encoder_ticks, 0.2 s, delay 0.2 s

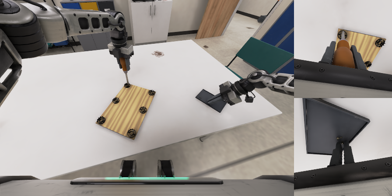R joints 83 69 -111 81 -54 55 93, 442 -362 19, 9 49 -87, -98 17 0, 6. L joints 100 12 -115 50 -68 79 11, 588 124 144, 0 0 -100, -39 -92 0, 37. Torso joints 364. Base. Head 0 52. Camera 115 0 470, 62 0 -79, 0 -100 0
2987,2839,785,2966,1439,2679,3106,6,3185,2184,737,2618,1279,2949,2170,37,364,0,0,2048,2047,2640

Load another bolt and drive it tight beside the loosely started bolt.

2994,2833,791,2949,1442,2697,3102,7,3177,2182,737,2611,1279,2946,2167,27,364,0,0,2048,2048,2639
